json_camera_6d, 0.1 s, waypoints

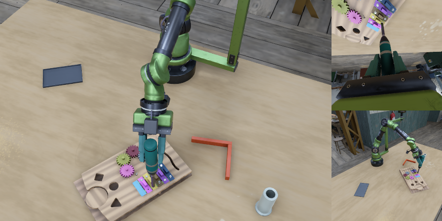R -36 120 932, -5 95 29, 99 8 -10, 36. Camera 993, 0 -63 -78
{"arm": {"position": [-0.036, 0.120, 0.932], "rotation": [0.120, -0.287, 0.950, 0.991, 0.083, -0.100], "gripper": 0.036}}

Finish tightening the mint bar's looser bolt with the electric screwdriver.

{"arm": {"position": [-0.035, 0.122, 0.938], "rotation": [0.123, -0.287, 0.950, 0.991, 0.084, -0.102], "gripper": 0.000}}
